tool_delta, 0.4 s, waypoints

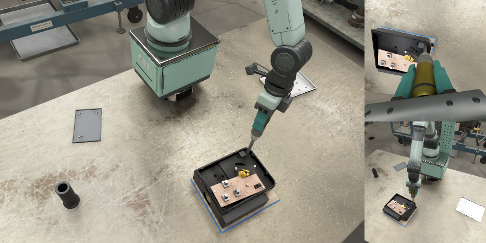R 277 608 472, -1 99 -10, 64 9 76, 33. Camera 829, 6 80 60, 100 -8 0

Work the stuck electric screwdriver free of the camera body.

R500501500500500500467
